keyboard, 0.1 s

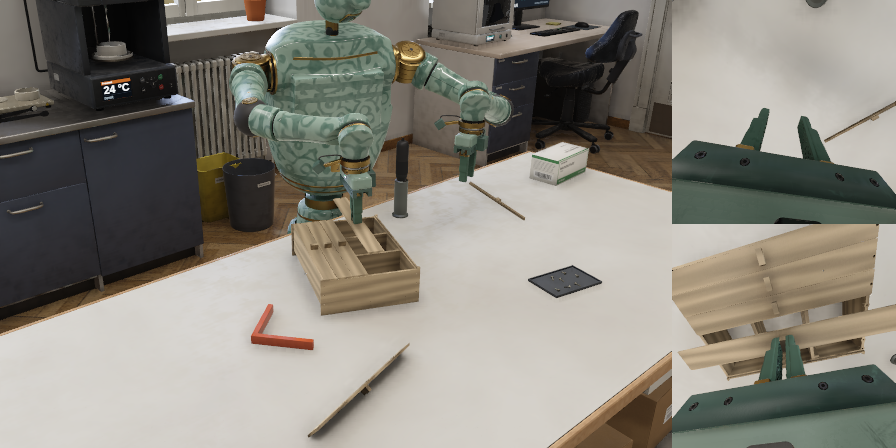R 46 676 1541, 3 100 2, -25 -1 97, 7. L 351 666 1800, -2 100 -1, 50 2 86, 41. Base. Camera 834, 0 41 91, 100 0 0

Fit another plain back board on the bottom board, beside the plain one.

R> x7
